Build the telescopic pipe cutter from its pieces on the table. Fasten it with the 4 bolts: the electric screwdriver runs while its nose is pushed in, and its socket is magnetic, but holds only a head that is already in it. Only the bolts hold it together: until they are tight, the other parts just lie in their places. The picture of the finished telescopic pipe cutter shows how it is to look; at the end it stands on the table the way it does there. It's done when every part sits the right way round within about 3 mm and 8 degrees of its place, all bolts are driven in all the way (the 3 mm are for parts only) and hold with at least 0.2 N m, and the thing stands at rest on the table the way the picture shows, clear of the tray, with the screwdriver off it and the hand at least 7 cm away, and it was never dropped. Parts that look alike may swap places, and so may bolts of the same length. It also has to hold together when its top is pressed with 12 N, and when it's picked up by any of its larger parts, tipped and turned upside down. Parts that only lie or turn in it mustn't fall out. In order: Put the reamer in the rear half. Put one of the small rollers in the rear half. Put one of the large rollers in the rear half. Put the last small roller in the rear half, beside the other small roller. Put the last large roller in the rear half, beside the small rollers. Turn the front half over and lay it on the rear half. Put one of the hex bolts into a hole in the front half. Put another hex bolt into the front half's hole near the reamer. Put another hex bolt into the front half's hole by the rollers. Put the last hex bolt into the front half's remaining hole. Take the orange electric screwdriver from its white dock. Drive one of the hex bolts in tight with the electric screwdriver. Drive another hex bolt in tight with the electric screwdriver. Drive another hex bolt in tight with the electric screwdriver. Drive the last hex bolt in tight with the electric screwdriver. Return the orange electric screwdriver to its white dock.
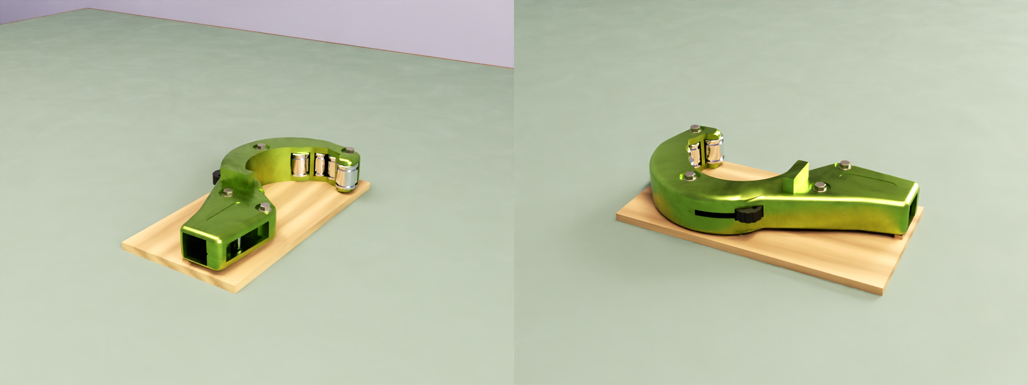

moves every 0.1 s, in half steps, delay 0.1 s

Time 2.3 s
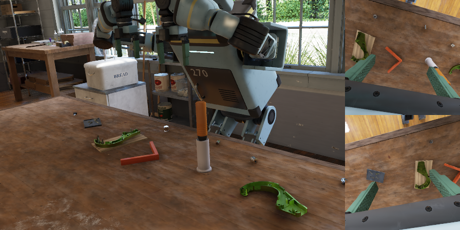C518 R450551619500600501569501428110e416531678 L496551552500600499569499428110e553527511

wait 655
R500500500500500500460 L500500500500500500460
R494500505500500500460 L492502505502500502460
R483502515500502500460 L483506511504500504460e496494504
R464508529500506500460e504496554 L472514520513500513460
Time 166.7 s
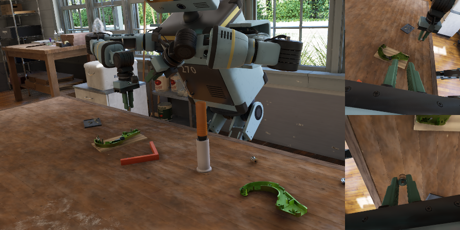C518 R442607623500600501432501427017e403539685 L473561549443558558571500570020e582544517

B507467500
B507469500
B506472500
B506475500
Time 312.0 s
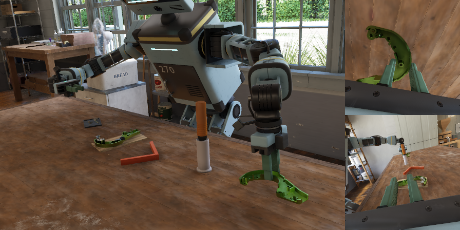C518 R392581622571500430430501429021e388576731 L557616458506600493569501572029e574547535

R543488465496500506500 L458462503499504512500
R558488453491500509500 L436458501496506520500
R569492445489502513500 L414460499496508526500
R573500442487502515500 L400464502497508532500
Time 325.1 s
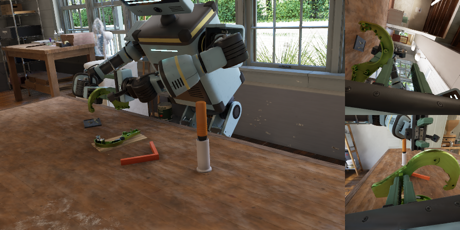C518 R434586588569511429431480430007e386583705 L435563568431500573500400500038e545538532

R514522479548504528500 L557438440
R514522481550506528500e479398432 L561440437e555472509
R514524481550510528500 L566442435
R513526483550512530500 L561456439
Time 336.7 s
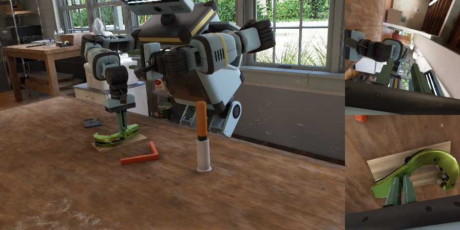C518 R442616575501600501415501447007e408538640 L460542541431500573500400500038e567530534

R502508500
R500506500
R500506500
R502506500
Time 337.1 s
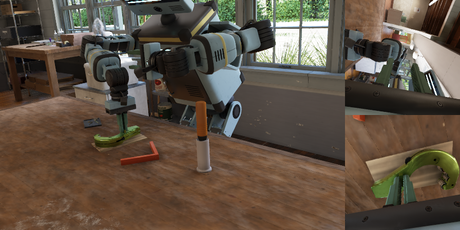C518 R442617575500600501415501447007e408539640 L460542541431500573500400500038e567530534

R502504498
hold
hold
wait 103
R502502500500500500514
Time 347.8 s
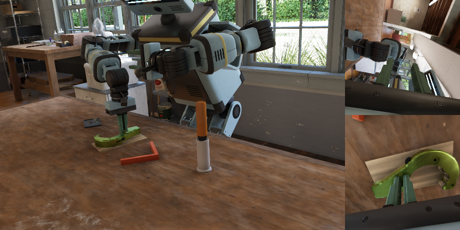C518 R442618575500600501415501447007e408540640 L460542541431500573500400500038e567530534

R502502500500500500505
R500502500
hold
hold
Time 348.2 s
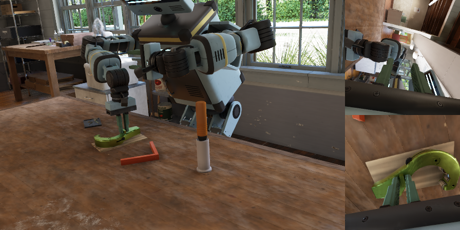C518 R442618575500600501415501447012e408540640 L461542541431500573500400500038e567530534

hold
R500496500
R500492500
R498482502
R496466504
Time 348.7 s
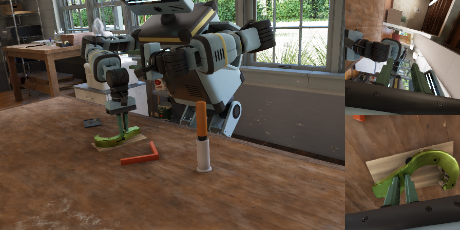C518 R442618575500600501415501447012e408539640 L460542541431500573500400500038e567530534

R483454517502500500500
R462448543506504500500
R447452564512508501500
R441460577518512503500e462462549
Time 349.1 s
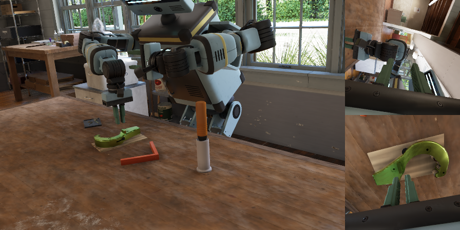C518 R438608579500600503414501448012e403533645 L461542541431500573500400500038e567530534

R439472583522514506511
R435482587524516506500
R434492591524516506500
R434494593523516508500
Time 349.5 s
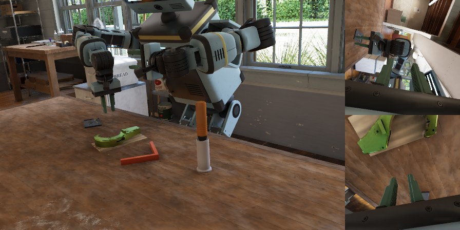C518 R424602597498598517409505458023e395527656 L461542541431500573500400500038e566529534

R438502593523516510500e476486550
R439508589523514510500 Le500504502
R439512587523514510500
R435518583521516510500e481500541
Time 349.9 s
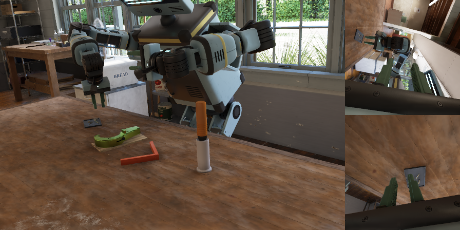C518 R410602618494594534405505470023e388525668 L461543541431500573499400500038e566530534

R437532581521514510500
R442542575519510510500
R451548564513508507500
R464548543508504505500
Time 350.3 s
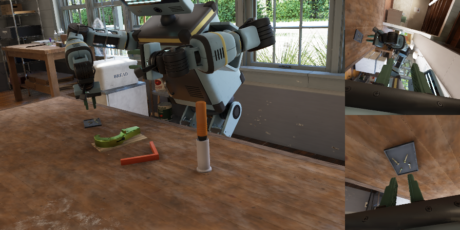C518 R397608636492587548402502480023e384527677 L460542541431500573500400500038e566529535

R480542524504502502500
R491526507
R498514502
hold
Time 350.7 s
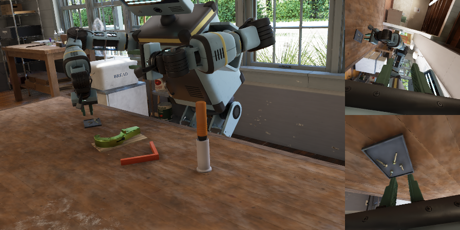C518 R391617642492585552402501483023e382532679 L460542541431500573500400500038e566529535

hold
hold
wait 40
R500502500500500500492
R500506500
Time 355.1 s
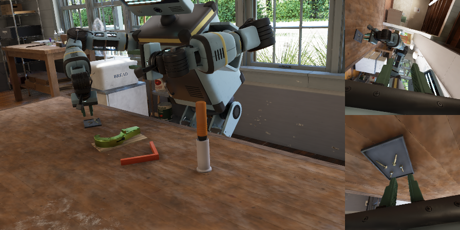C518 R391617642492585552402501482023e382532679 L461542541431500573500400500038e566529535

R500514502
R498526504
R498534504
R498530502
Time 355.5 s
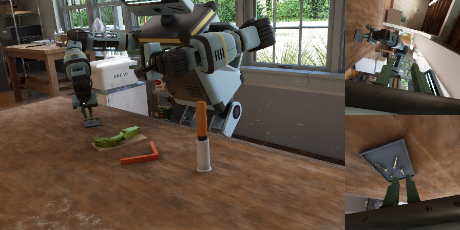C518 R391621642491585552402501482015e382534679 L461542541431500573500400500038e566529535

R500522502
R500514502
R500508500
hold
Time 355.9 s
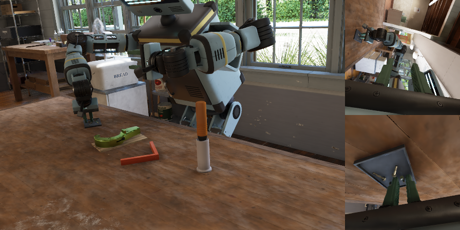C518 R391626643491585552402501482015e382537678 L460542541431500573500400500038e566529535

hold
R500504500500500500485
hold
hold
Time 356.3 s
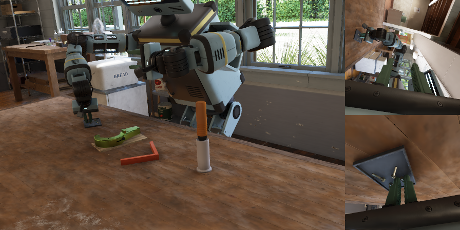C518 R391626643491585552402500482008e382538678 L461542541431500573500400500038e566529535

hold
R502502500
R502494500
R502484500
R500470500
R500460502
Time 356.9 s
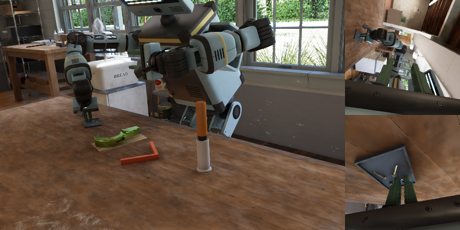C518 R391624643491585552402501482008e382537678 L460542541431500573500400500038e566529535

R500466502
R500480500
R502490500
hold
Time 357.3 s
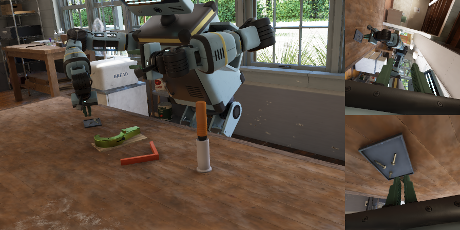C518 R391618643491585552402501482008e381533680 L461542541431500573500400500038e566529535

hold
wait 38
R504492496
R511482489498500498500
R524474472491496491500
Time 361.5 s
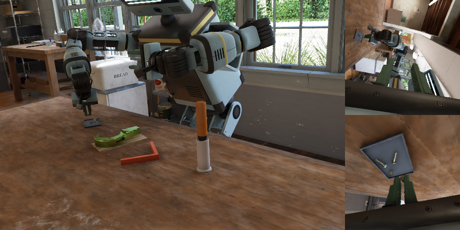C518 R391617643491585552402501483008e382533680 L460542541431500573500400500038e566529535

R540468455483492483500
R549468446472488474500
R551474442465484467500
R549480440459482465500
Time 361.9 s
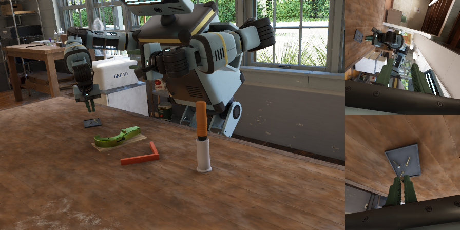C518 R399610634500592540403510476008e382531681 L461542541431500573500400500038e566529535

R549484440457480464500
R553486440457480466500e492520523
R555488438454480468500
R551490438452480470500
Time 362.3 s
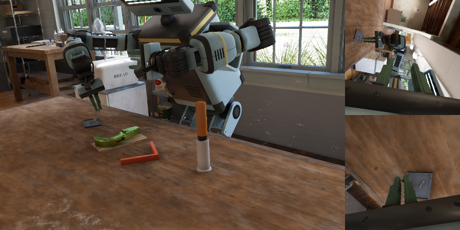C518 R411606620521597512413524457008e380534686 L460542541431500573500400500038e566529535

R549494442452480472500
R551498442450482474500
R553502440450484474500e497548512
R555506440448484476500
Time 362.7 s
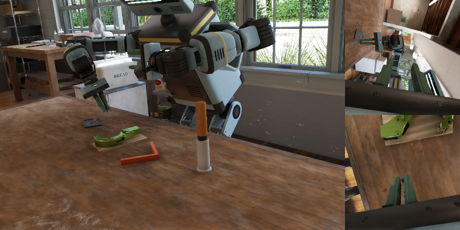C518 R423605607541589482426521436008e378543690 L460542541431500573500400500038e566529535

R555510438447484480500
R558518432451488482500
R558524432459492487500
R544530449475494492500
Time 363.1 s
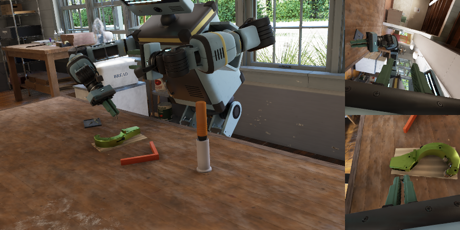C518 R435606593558570458437506422008e379556689 L460542541431500573500400500038e566529535

R524532472488498497500
R509524489
R502514500
hold
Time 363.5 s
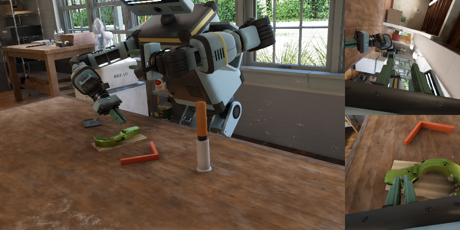C518 R442612585561562451439498421008e382565685 L460542541431500573500400500038e566529535

hold
hold
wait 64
R500504500500500498500
R500506500500500496500
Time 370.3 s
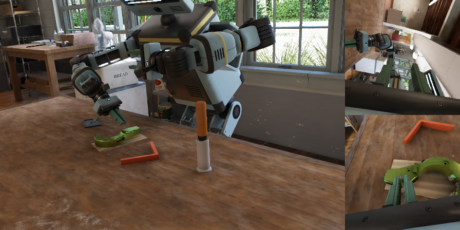C518 R442613586561562451439498421008e382565685 L461542541431500573500400500038e566529535

R500506500
R500504500
R500504500
R500506500
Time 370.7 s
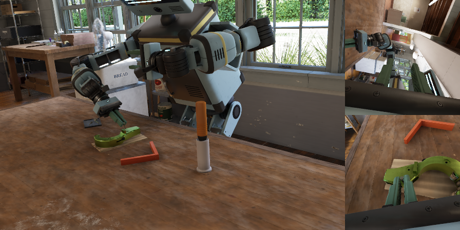C518 R442614586562561452439499421008e382566685 L460542541431500573500400500038e566529535

R500508500
R500510500e500500498
R500500500
hold
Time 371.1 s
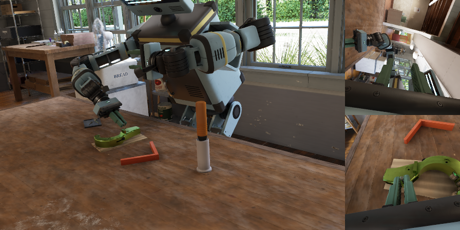C518 R442615586563561451439499421008e382567685 L461542541431500573500400500038e566529535

hold
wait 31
R500500502
R500502504
R500502504
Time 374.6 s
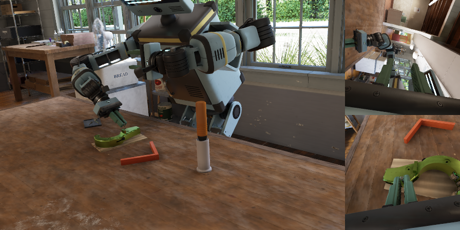C518 R442614586562561452439499421008e382566685 L461542541431500573500400500038e566529535

R498502502
hold
R498504498
R498504496
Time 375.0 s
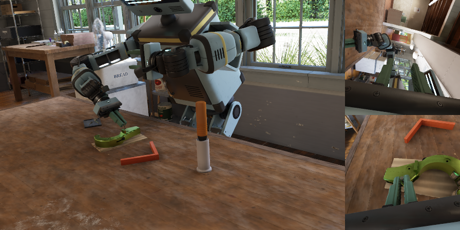C518 R441614586563561451439499421008e382566685 L461542541431500573500400500038e566529535

R500504496
R502502498
R504498500
R504498502
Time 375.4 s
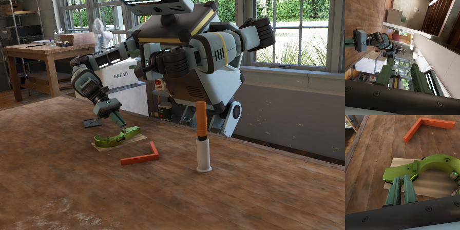C518 R441615586562561452439499421008e382566685 L460542541431500573500400500038e566529535

R502500504
hold
R500500502
R500502500
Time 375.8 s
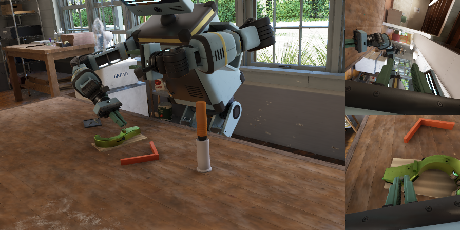C518 R441615586562561451439499421008e382566685 L460542541431500573500400500038e566529535

R500506500
R500510500
R500510500
R500510500
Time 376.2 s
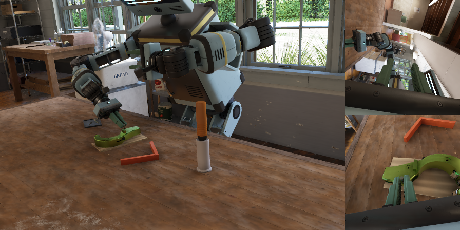C518 R441616586562561451439499421008e382567685 L461542541431500573500400500038e566529535

hold
hold
hold
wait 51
R500500500500500500514
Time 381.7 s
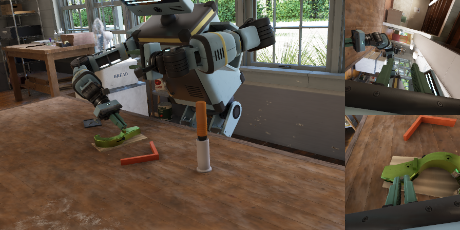C518 R441617586562561452439499421008e383568685 L461542541431500573500400500038e566529535

R500500500500500500505
hold
R500494500
R500486500
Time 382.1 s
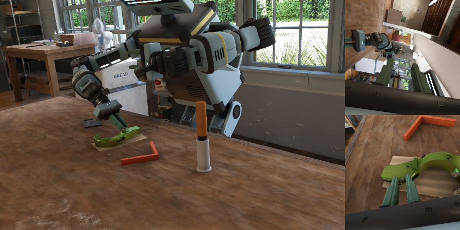C518 R441617586562561452439499421013e383568685 L461542541431500573500400500038e566529535

R498472504
R495460510
R480452528514504501500
R463450555534510501500
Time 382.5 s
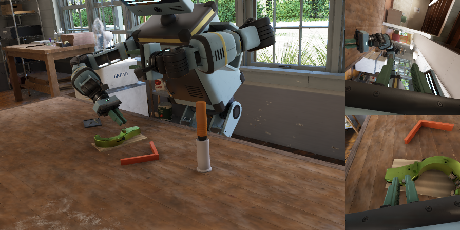C518 R441612587562561451439499421013e381565686 L461542541431500573500400500038e566529535

R455458565546516502500
R453472560554520504500
R453484560558522507500
R453490562557524509510
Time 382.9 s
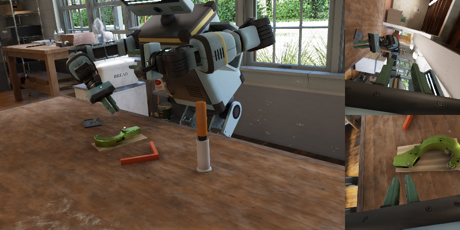C518 R432603600556576466430522432013e378551692 L460542541431500573500400500038e566529535

R457494565557526511500
R459496563555526513500e502450496
R459500563555528517500
R457502563553528518500
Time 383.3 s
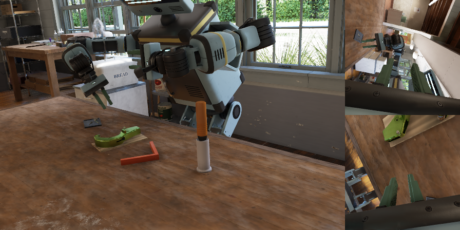C518 R422601614546589491417539460023e378540693 L461542541431500573500400500038e566529535

R455508563553528520500
R453510562552528524500
R451516560550528528500
R451522560548530530500e505480482
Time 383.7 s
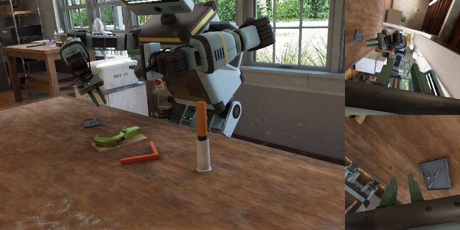C518 R412602628532593519406534494023e379534691 L460542541431500573500400500038e566528535

R451530564546528532500 Le500502500
R450536566542526531500e503496486
R461546559530518523500
R473550540517510513500
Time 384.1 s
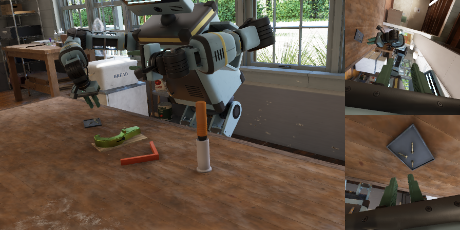C518 R401609642518588544403508523023e380532688 L461542541431500573499400500038e566528535

R486546525
R496524506502500502500
hold
R502502498
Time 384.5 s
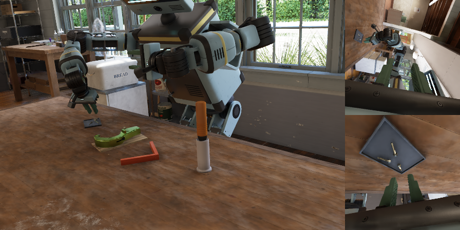C518 R397617648515585550404501528023e379535688 L460542541431500573500400500038e566528535

hold
hold
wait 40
R500502500500500500492
R502508502
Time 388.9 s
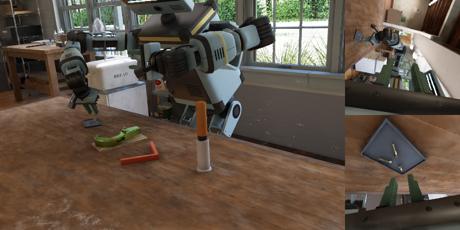C518 R397617647515585550404500528023e379536688 L461542541431500573500400500038e566528535

R502518502
R502528504
R502534506
R502528502
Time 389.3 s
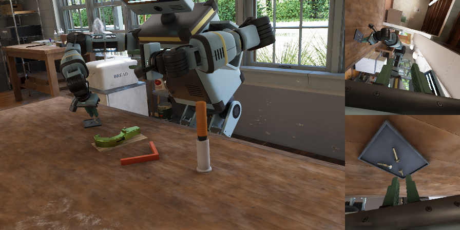C518 R398622648515585550404500527015e379538687 L461542541431500573500400500038e566528535

R500520498
R500512498
R500506500
hold
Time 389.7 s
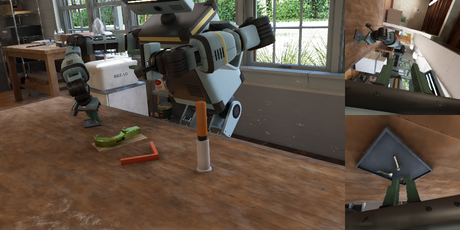C518 R398626648515585550404500528015e379540686 L461542541431500573500400500038e566528535

hold
R500500500500500500485
hold
hold
hold
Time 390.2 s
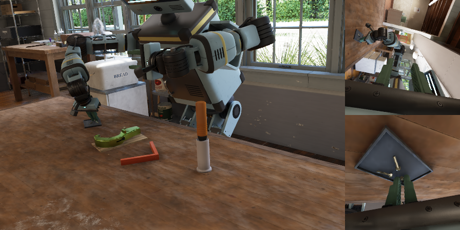C518 R398626648515585550404500527008e379540686 L461542541431500573500400500038e566528535

R500498500
R502492500
R502482500
R500470500
